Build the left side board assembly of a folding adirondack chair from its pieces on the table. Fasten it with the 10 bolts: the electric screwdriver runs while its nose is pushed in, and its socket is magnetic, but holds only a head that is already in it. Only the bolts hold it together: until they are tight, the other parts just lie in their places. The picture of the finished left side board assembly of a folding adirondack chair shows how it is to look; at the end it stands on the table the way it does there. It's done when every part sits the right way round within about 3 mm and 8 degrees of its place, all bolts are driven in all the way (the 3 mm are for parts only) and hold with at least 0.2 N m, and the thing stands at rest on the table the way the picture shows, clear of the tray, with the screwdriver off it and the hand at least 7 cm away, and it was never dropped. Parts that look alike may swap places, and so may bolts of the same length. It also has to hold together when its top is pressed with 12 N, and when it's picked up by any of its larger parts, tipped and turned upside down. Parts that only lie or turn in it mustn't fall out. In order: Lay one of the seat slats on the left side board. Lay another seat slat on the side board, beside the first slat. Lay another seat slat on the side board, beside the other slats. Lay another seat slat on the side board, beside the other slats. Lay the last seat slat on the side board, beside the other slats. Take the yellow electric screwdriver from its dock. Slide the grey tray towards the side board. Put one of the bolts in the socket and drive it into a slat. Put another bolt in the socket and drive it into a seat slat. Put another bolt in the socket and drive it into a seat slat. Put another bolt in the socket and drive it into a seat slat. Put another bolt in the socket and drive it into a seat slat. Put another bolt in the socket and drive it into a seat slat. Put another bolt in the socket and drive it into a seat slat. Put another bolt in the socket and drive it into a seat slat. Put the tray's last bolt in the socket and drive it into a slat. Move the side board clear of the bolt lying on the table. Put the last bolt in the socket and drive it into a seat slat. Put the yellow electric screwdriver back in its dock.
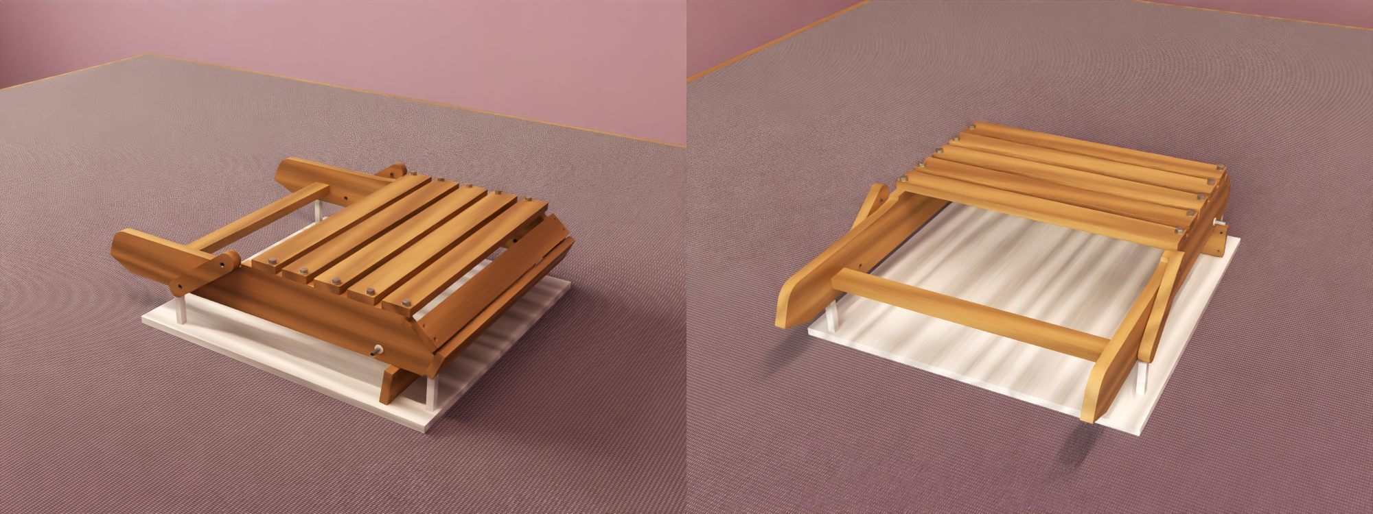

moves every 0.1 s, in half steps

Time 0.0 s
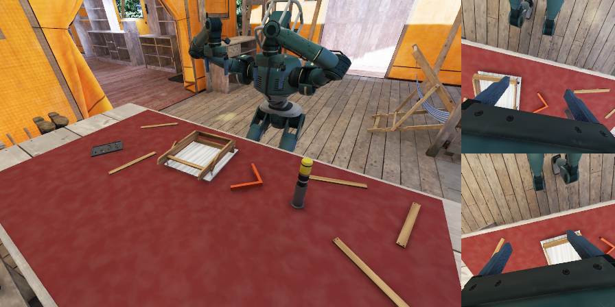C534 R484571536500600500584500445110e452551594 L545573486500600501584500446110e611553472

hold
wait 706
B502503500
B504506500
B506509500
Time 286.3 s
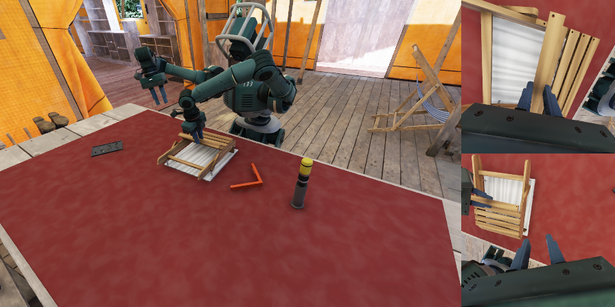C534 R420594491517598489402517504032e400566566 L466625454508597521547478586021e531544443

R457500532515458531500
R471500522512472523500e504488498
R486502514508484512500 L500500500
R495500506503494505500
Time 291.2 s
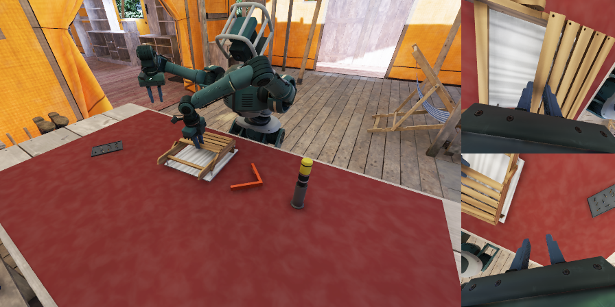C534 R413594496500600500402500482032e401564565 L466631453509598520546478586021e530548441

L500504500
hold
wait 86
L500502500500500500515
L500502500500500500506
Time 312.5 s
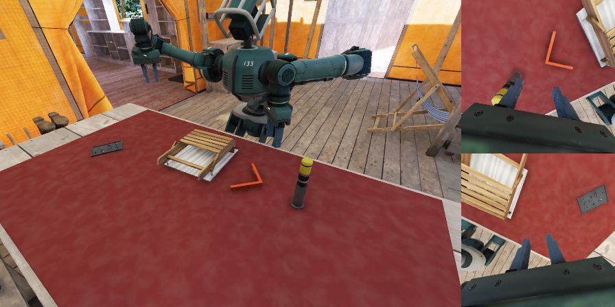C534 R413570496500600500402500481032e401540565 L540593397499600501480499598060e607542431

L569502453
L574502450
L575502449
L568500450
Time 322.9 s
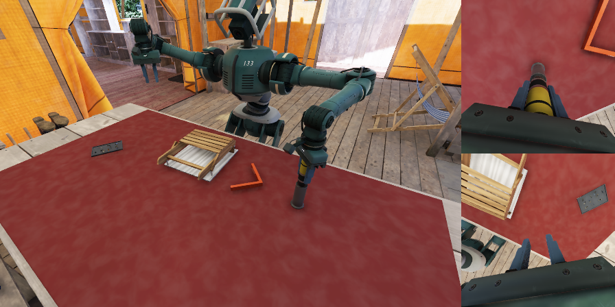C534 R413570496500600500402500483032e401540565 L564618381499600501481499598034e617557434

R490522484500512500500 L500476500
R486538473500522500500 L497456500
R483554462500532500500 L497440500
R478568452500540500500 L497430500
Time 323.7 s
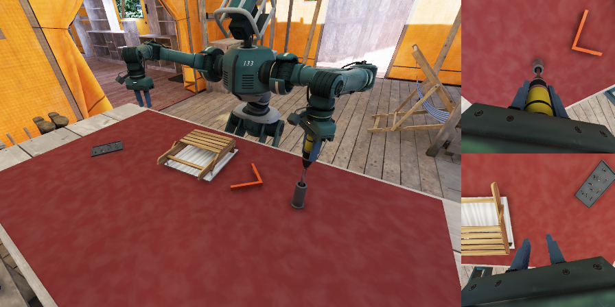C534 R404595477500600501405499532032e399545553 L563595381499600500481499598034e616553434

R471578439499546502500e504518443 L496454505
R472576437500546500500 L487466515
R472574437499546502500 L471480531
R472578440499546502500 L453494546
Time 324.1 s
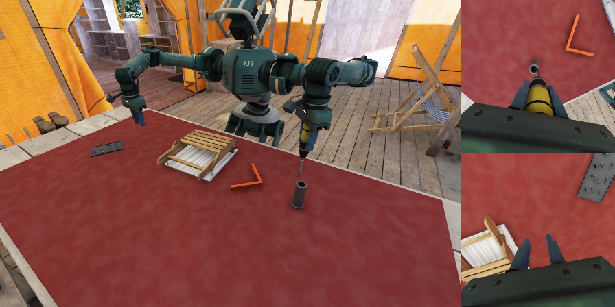C534 R398611464500600501421499562032e401550540 L559589385499600500481499598034e615549434

R471576441499546502500 L438500560
R473576443499546502500 L433504569
R474576444499544502500 L431508572
R479566451499538502500 L427510574
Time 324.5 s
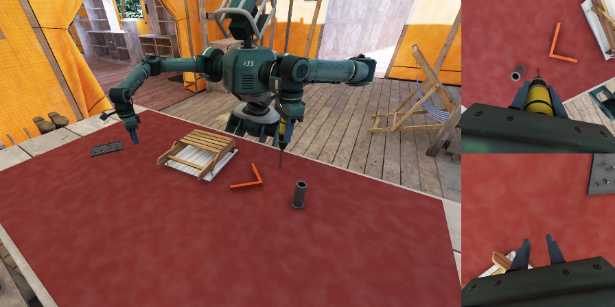C534 R392627453500600502445498583032e404558527 L545590399499600500481500598034e613548433

R483550462499530502500 L429512574
R486532473497520500500 L437510565e472480489
R490518484499512502500 L452508551
L467504535
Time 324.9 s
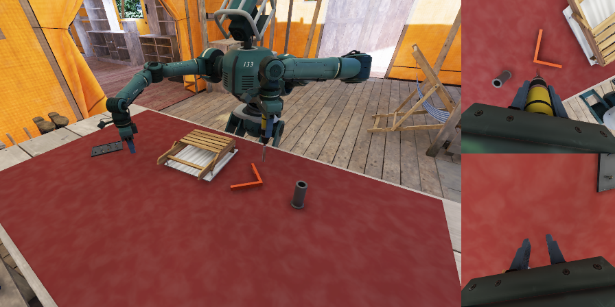C534 R390634448499600502456498590032e408564519 L534593412499600500481499598034e607545430

R500500497 L480500520
hold
L499498502
hold
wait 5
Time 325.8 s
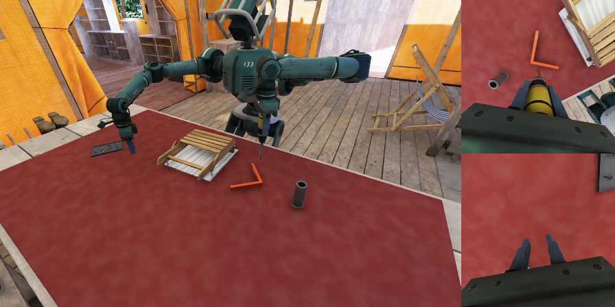C534 R390633447499600501456498590032e408564519 L532593414499600501481499598034e606544430

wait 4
B500498500
B500494500
B500489500
B501484500
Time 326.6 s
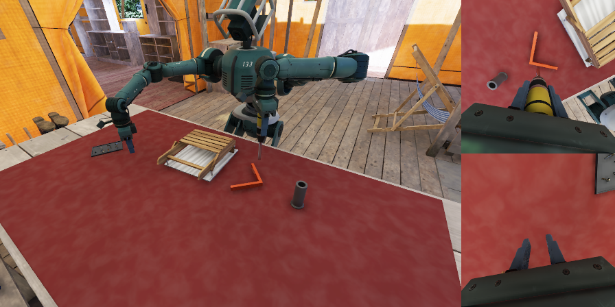C534 R388633449499600501456498590032e406564520 L530593415499600501481499598034e604544431

B501480500
B501476501
B501472501
L499498502 B501468501
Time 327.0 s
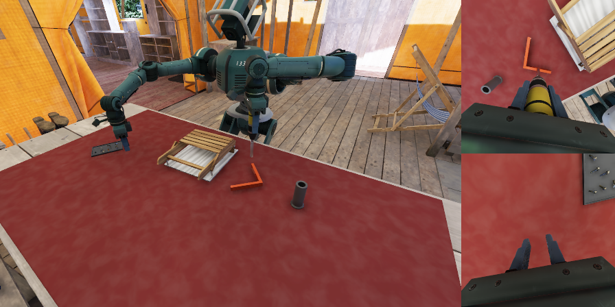C534 R380633454499600501456498590032e398564525 L522593420499600501481499598034e596544436

B501466500
B501464500
B501462500
B501461501
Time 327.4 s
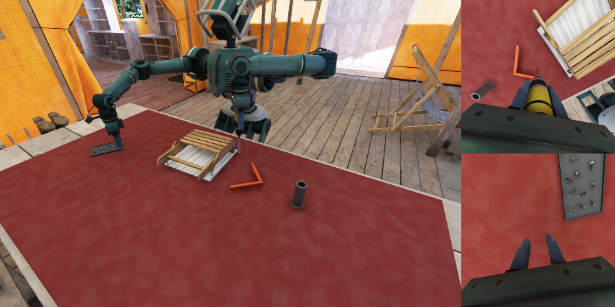C534 R367633462499600501456498590032e385564533 L510593428499600501481499598034e583544444

B501461501
B502462501
B502463500
B501465500
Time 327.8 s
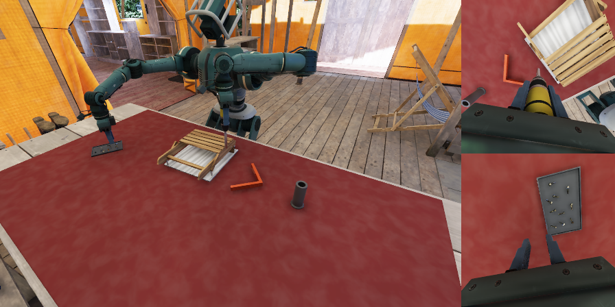C534 R353634470499600501456498590032e372564541 L496593437499600501481499598034e570544453

B501467501
B501470501
B501474500
B500478500
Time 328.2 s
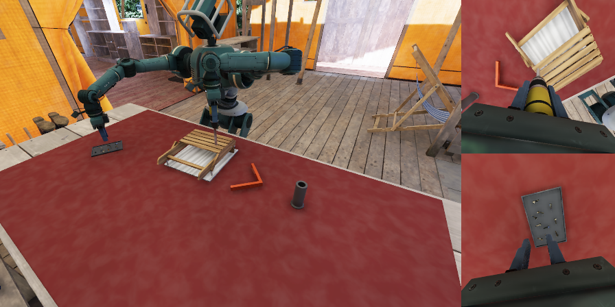C534 R343634476499600501456498590032e361564548 L485593444499600501481499598034e559544460

B500482500
B500487500
B501492500
hold
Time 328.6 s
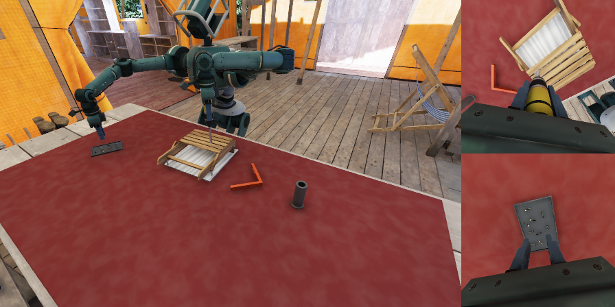C534 R338634480499600501456499590032e356564551 L480593447499600501481499598034e554544463

hold
hold
hold
hold
hold
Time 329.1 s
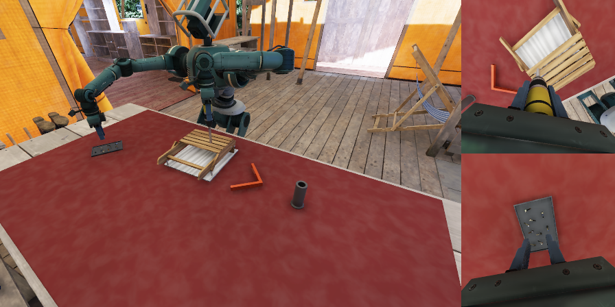C534 R338633480499600501456498590032e356564551 L480593447499600501481499598034e554544463

hold
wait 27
R500504500500500500540
R500510500500500500540
R500520500498500499540
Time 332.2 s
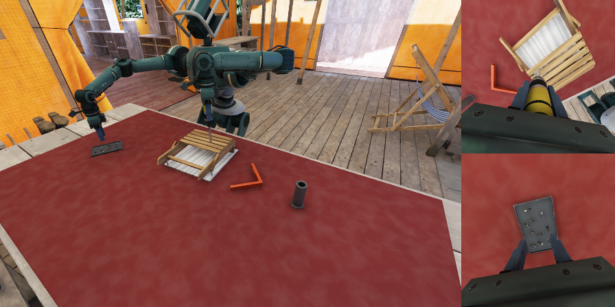C534 R338635480499600501456498590050e356564551 L480593447499600501481499598034e554544463

R498526499498500499540
R498526499498502499540
R500520500498500499540
R500512500500500500538
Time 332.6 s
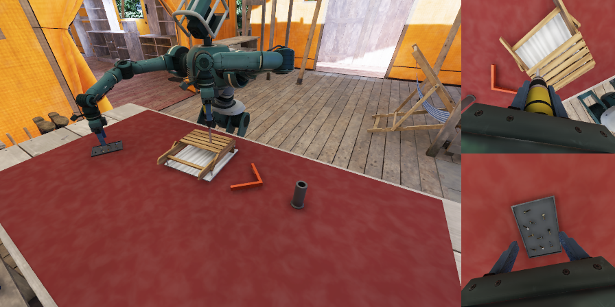C534 R338640479500600500456500590086e356567550 L480593447499600501481499598034e554544463

R500506500500500500500
hold
hold
hold
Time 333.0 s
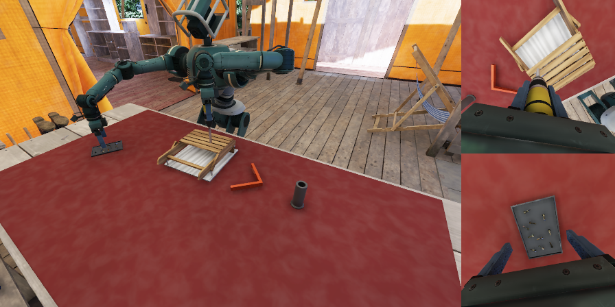C534 R338640479500600500456500590110e356568550 L480593447499600501481499598034e554544463

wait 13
R500504500
R500510500
R502522501
R499532502
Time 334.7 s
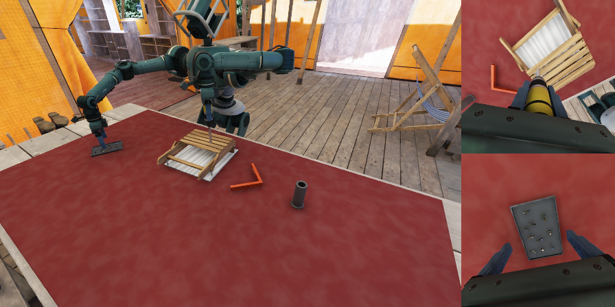C534 R338642479500600500456500590110e356569550 L480593447499600501481499598034e554544463

R499536502
R500536500
R500528500
R499520502
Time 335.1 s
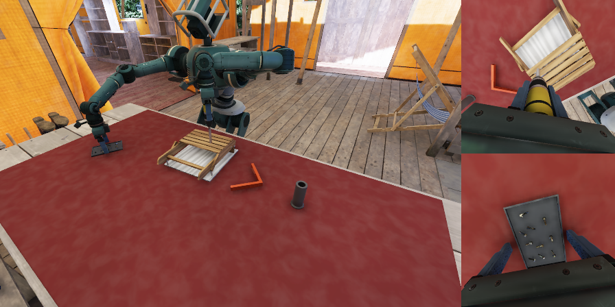C534 R338649479500600500456500590110e357573549 L480593447499600501481499598034e554544463

R499512502
R499508502
hold
hold
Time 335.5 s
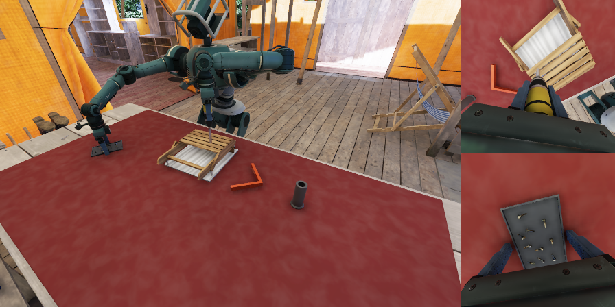C534 R337651480500600500456500590110e358574549 L480593447499600501481499598034e554544463

R500500500500500500470
hold
hold
hold
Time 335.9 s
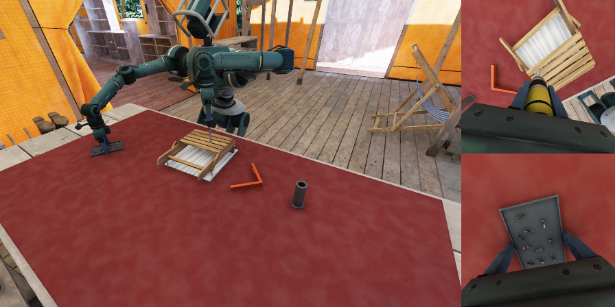C534 R337651480500600501456499590096e358574549 L480593447499600501481499598034e554544463

hold
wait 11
R507498498
R511498499
R520498501
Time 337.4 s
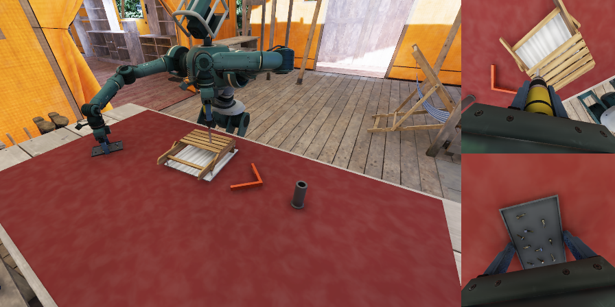C534 R337651480499600500456499590096e357574549 L480593447499600501481499598034e554544463

R529498503
R537498505
R543498508
R552498510
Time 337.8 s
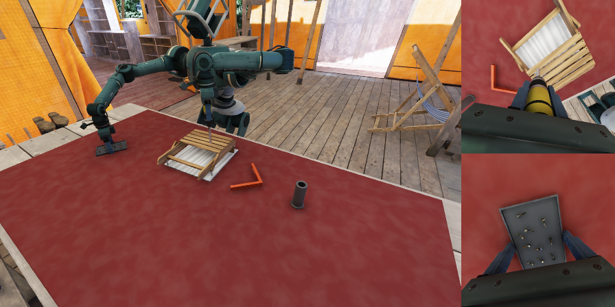C534 R344652481499600500457500590095e356572551 L480593447499600501481499598034e554544463

R561500512
R565500513
R568500513
R569500514
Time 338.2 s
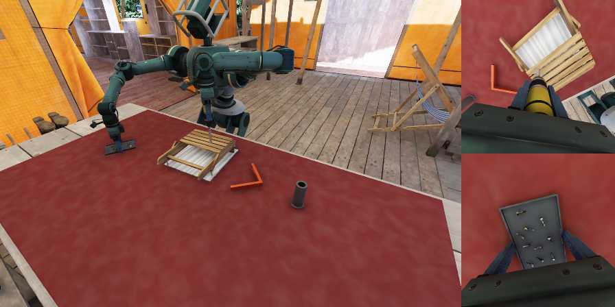C534 R355651484498600500456499590096e354570554 L480593447499600501481499598034e554544463

R575498514
R574498515
R571498516
R571498518
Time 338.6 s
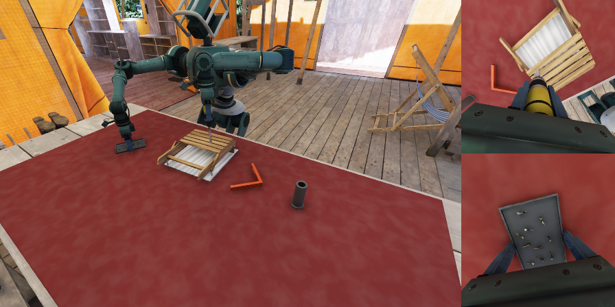C534 R368651486499600499457500590095e354568555 L480593447499600501481499598034e554544463

R571498518e502486494
R568498516
R564498515
R559498514
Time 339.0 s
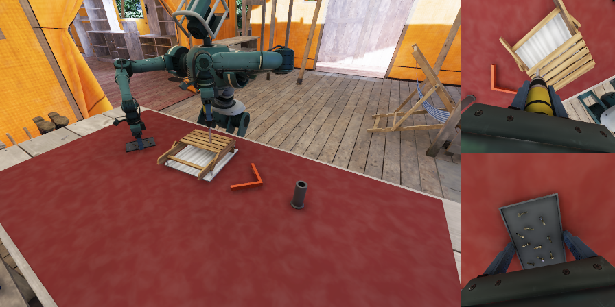C534 R380652489499600500456500590096e354566554 L480593447499600501481499598034e554544463

R551500512
R545500512
R535500509
R529500509
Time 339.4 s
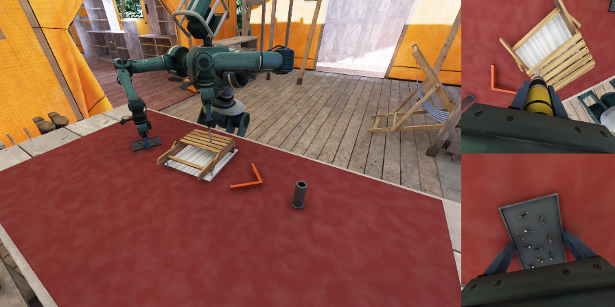C534 R387652491499600500457500590096e355566552 L480593447499600501481499598034e554544463

R522500505
hold
R510500503
R509500502
